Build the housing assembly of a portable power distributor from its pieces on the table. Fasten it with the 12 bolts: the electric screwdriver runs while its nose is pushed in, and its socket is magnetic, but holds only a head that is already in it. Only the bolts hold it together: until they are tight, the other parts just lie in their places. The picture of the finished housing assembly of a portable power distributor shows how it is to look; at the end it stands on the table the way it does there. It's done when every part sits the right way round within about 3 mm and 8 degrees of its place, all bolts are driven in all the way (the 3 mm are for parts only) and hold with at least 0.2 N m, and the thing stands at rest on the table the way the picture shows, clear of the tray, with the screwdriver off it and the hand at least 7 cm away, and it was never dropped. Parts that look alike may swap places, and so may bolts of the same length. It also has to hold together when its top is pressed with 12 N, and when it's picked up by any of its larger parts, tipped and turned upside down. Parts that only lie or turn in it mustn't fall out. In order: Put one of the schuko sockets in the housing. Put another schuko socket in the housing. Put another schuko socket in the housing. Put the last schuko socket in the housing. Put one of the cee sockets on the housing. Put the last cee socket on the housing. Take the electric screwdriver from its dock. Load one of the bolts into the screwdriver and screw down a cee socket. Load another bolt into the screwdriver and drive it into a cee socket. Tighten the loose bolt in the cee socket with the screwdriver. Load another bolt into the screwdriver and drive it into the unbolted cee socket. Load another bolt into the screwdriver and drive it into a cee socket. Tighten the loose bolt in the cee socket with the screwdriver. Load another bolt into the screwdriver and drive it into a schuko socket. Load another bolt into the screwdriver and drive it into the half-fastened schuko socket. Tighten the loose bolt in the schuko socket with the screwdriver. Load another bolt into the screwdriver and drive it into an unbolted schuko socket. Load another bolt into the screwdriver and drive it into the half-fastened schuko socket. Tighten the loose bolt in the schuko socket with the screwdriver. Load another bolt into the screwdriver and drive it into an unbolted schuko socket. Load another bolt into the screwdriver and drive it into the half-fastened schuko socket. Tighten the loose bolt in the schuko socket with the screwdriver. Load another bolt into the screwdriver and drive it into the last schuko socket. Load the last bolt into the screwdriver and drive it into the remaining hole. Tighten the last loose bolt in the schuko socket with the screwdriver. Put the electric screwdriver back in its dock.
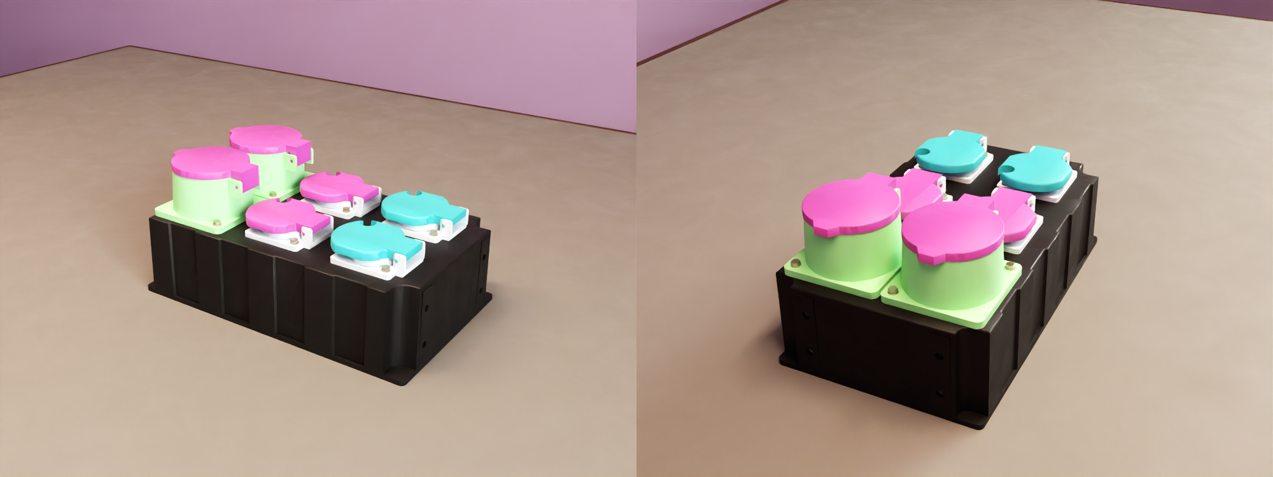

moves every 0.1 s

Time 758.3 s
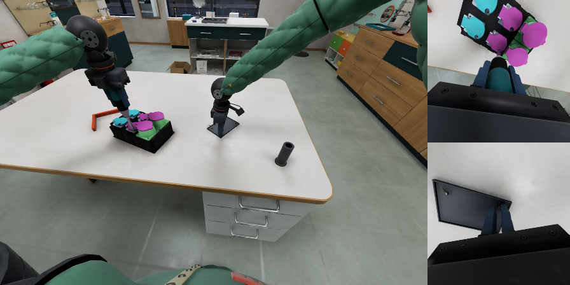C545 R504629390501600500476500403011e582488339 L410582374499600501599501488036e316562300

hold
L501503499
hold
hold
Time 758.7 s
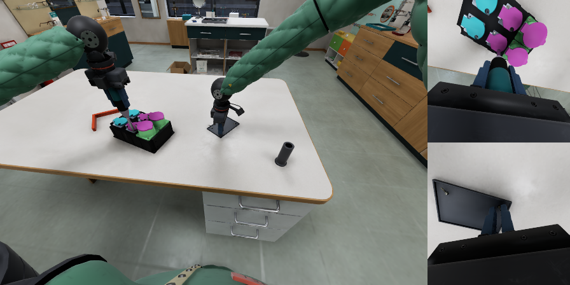C545 R504629390501600500476500403011e582488339 L410582375499600500599501488036e316562300

hold
L501503499
hold
L501503498500501500500
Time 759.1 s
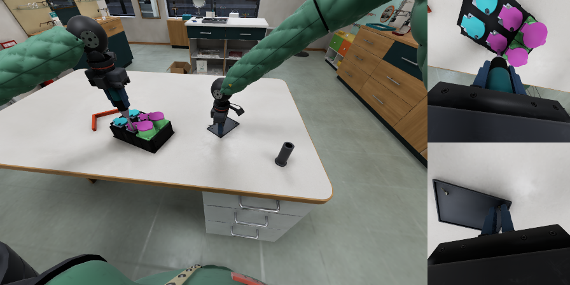C545 R504629390501600500476500403011e582488339 L410582375499600500599501488036e316562300

hold
hold
L501503499
hold
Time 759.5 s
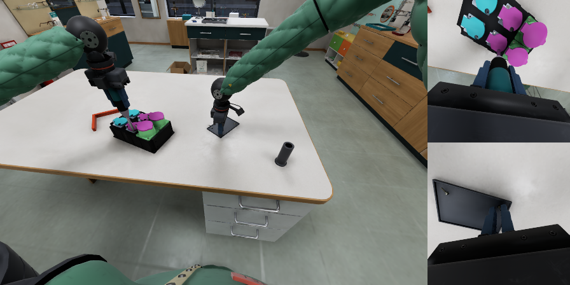C545 R504629390501600500476500403011e582488339 L410582375499600501599501488036e316562299

hold
Le510541510
hold
hold
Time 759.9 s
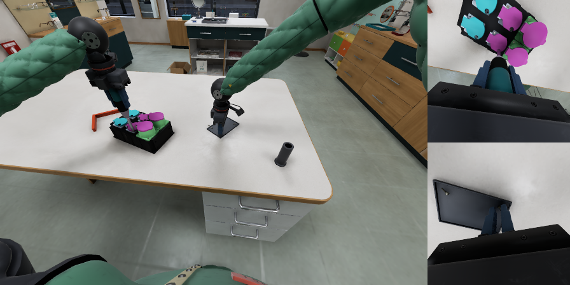C545 R504630390501600500476500403011e582488339 L410583374499600501599501488036e318570302

hold
hold
hold
hold
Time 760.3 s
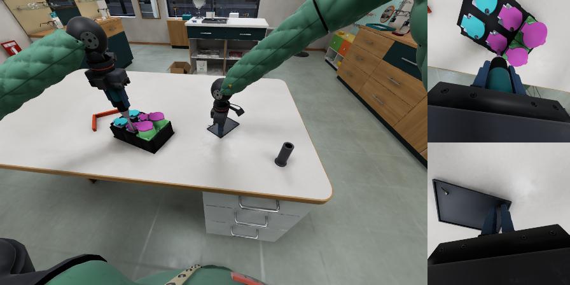C545 R504630390501600500476500403011e582488339 L410583375499600501599501488036e318572302

hold
hold
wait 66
R500500500
R499502500
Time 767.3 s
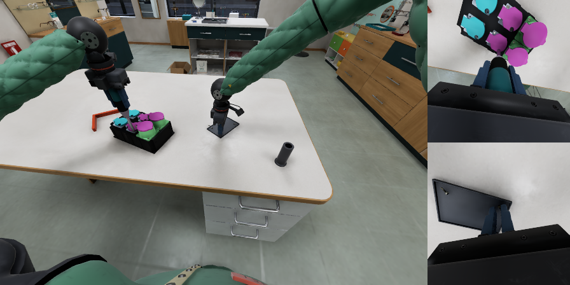C545 R504630391501600500476500403011e582488339 L410583375499600501599501488036e318572302

R500503500
R500503500
R501502499
R501501499
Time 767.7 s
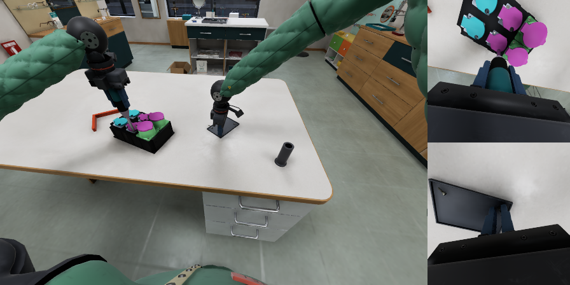C545 R504632391501600500476500403011e581489340 L410583375499600501599501488036e318572302

hold
R500499499500500500497
R500499499500500500497
R500499499500500500497
